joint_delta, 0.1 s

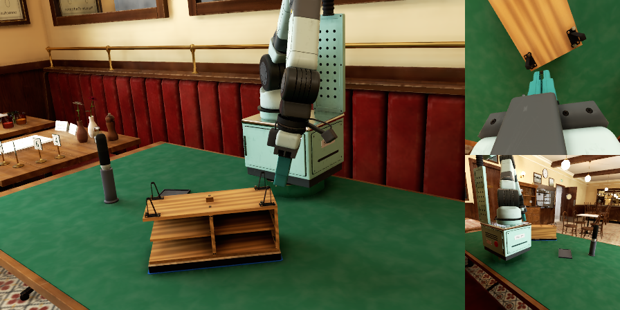R joints -55 37 -18 109 -3 37 105, 369 229 190, 11 -20 -97, -88 -47 0, 6. Camera 1178 846 573, -69 -66 -30, -67 74 -8

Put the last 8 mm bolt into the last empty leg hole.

R508518503481503500495498
